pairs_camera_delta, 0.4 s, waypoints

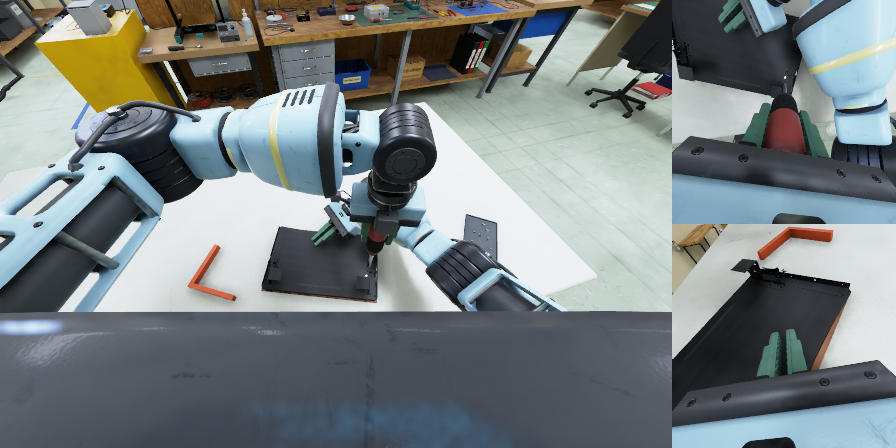R -54 48 659, -74 64 19, -50 -72 48, 9. L 80 25 438, 0 57 82, 99 9 -7, 36. Base. Head 0 56. Camera 1363, 0 -56 -83

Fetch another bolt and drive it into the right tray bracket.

R: position x=+9 y=-23 z=-28 rotation rx=+0.2 ry=+0.7 rz=-0.4 grip=+1 | L: position x=+0 y=-30 z=-46 rotation rx=-0.1 ry=+0.0 rz=+0.0 grip=-36 | base forward=+0 left=+0 turn_left=+0.0
